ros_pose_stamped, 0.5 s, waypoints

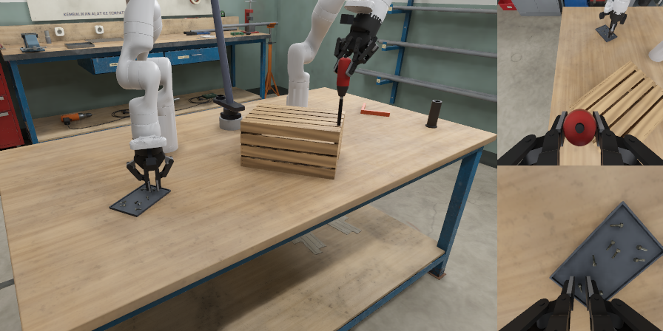R 351 -491 34, 0 0 -100, -29 -96 0, 15. L 554 41 339, 0 -53 -85, -100 0 0, 37. Camera 1245 -787 534, -73 52 -44, 58 82 0
right_pose: {position: {x: 0.3509, y: -0.4911, z: 0.0344}, orientation: {x: 0.989, y: -0.148, z: -0.001, w: 0.000}}
right_gripper: {position: 0.0154}
left_pose: {position: {x: 0.5539, y: 0.0410, z: 0.3390}, orientation: {x: 0.679, y: -0.679, z: 0.198, w: 0.195}}
left_gripper: {position: 0.0369}

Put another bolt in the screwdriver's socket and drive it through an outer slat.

right_pose: {position: {x: 0.3502, y: -0.4907, z: 0.0281}, orientation: {x: 0.989, y: -0.148, z: -0.001, w: 0.000}}
left_pose: {position: {x: 0.5535, y: 0.0428, z: 0.3310}, orientation: {x: 0.681, y: -0.679, z: 0.192, w: 0.194}}
left_gripper: {position: 0.0271}
